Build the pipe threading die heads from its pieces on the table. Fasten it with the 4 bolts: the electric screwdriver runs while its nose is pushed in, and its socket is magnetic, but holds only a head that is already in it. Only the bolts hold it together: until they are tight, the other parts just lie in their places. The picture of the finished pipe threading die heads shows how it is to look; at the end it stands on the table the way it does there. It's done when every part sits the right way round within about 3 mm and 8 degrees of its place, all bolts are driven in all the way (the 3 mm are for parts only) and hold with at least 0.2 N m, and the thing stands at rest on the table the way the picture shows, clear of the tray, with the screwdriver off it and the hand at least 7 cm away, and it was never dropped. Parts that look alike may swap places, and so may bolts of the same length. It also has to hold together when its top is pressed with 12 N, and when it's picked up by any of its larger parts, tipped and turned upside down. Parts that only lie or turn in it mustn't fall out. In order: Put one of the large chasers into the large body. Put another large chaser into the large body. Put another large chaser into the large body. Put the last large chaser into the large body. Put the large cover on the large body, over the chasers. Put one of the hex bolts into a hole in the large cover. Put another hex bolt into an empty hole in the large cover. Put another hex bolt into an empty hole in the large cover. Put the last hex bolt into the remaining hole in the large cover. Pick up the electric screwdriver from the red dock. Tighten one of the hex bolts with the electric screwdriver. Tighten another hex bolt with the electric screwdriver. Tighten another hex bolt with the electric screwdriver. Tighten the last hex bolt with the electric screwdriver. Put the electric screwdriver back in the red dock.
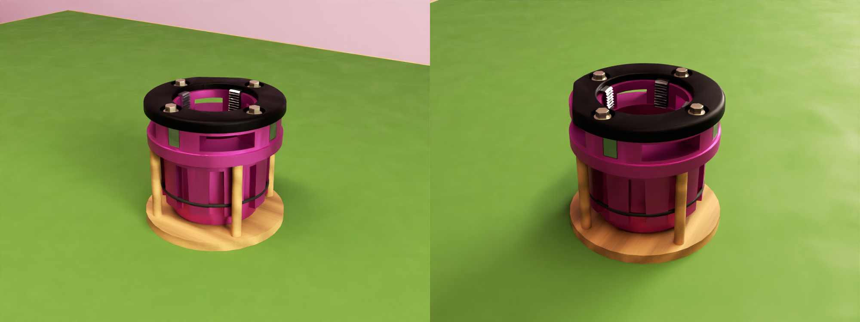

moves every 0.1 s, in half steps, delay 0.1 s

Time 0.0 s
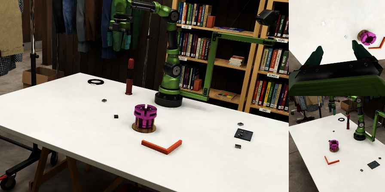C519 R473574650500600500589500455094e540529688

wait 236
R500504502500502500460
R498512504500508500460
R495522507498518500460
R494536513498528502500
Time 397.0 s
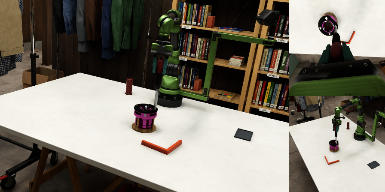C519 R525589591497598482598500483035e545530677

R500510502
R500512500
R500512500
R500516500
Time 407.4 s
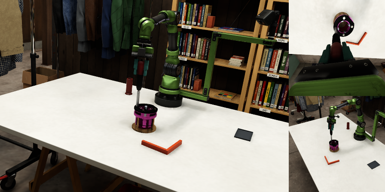C519 R504594597497598483599500484035e541531676

hold
hold
R500514500
hold
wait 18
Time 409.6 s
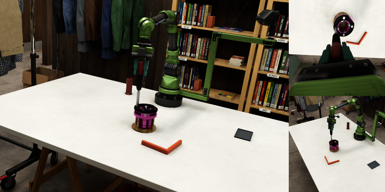C519 R504594597497598483598500483035e541531676

hold
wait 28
R500512500
R500506500
R500498500
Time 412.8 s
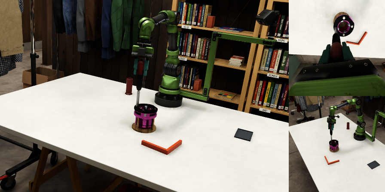C519 R504594597497598483598500483035e541531676

R500490500
R500480500
R500468502500502498500
R499460510500506500500
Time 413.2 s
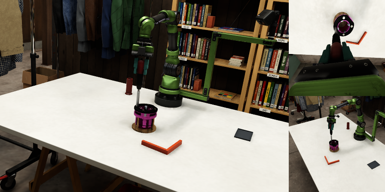C519 R504592597497598483598500483035e541531676

R495466522500512500500
R493470541500522500500
R488474563500534500500
R486480581500544500500
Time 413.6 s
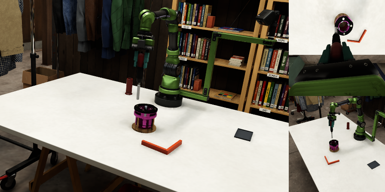C519 R503585602496598483596500473035e543530680

R486486593500552500500
R487488601502556500500
R489490607502556498500
R489492607500558498500
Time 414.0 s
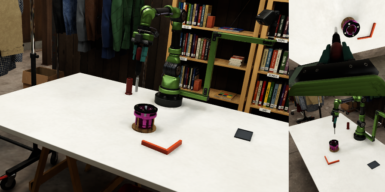C519 R500581625489598486577500436035e553528697

R487494605500558500500e537506557
R487498607502558500500
R486502609502558498500
R486502611500558498500
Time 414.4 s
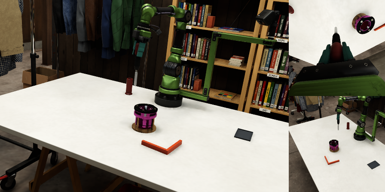C519 R498581645485598491547499412035e560530706

R486502609500558500500
R484504609502558500500
R485506607502556498500
R485508607502556498500
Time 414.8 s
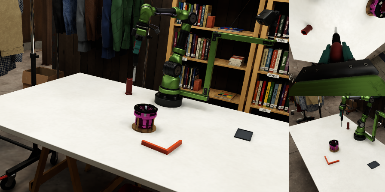C519 R495582669483599498505499400035e569532713

R485510607502558500500
R485512607500558500500
R486514609500556500500
R489516607502556500500
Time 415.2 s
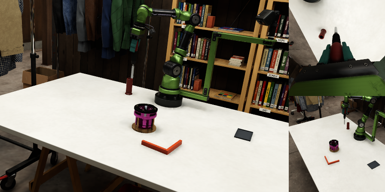C519 R491584692485599505463499407035e575534712

R491520604502554500500
R493526590500548498500
R493530572500538500500
R496536552502526500500
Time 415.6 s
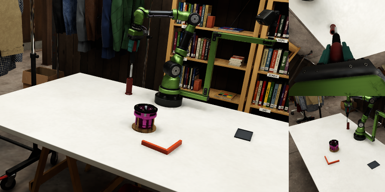C519 R490589714488599510430499429035e574533708

R498544532502516500500
R496550514500508500500
R496552501
R498552500
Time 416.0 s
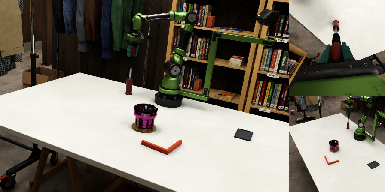C519 R489599722490599512420499440035e571532706

R498552498
R500550498
R502548500
R500542502
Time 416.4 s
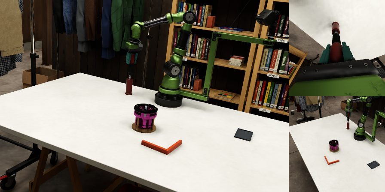C519 R488611722490599512420499440035e568531705

R498536500
R500524500
R500514500
R500512500
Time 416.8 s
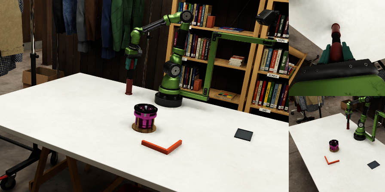C519 R488618722490599512420499440035e564530704

hold
hold
hold
hold
R500514500500500502525
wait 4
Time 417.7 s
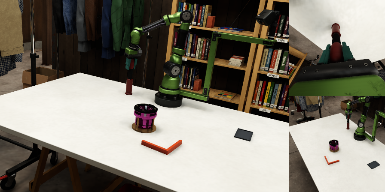C519 R488619722490599512420500439041e564530704

hold
hold
hold
hold
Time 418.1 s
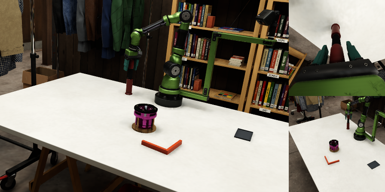C519 R488620722489599512420499440060e563530704

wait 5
R502496500
R502486498
R503470494
R505452493
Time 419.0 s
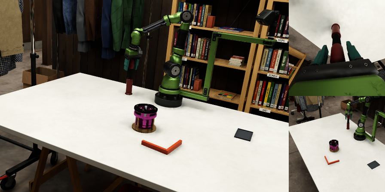C519 R489618722490599512420499440060e566530705

R505440491
R507436491
R507436493
R507438493
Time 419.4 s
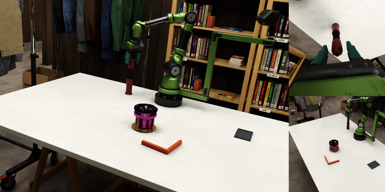C519 R490607720489599512420499439060e571532706

R505448493500500498500
R502464496
R502480498
R500492500
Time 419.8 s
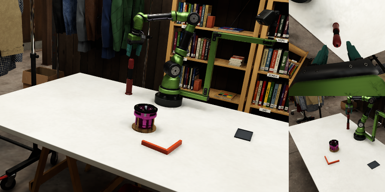C519 R491595719490599512420499440060e574533707

R500498500
hold
hold
hold
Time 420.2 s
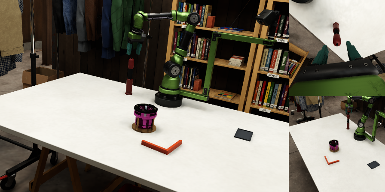C519 R491594719490599512420499439060e574533707

hold
hold
hold
hold
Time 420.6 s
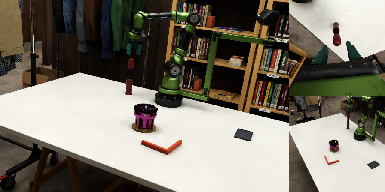C519 R491594719490599512420499439060e574533707

hold
hold
hold
hold
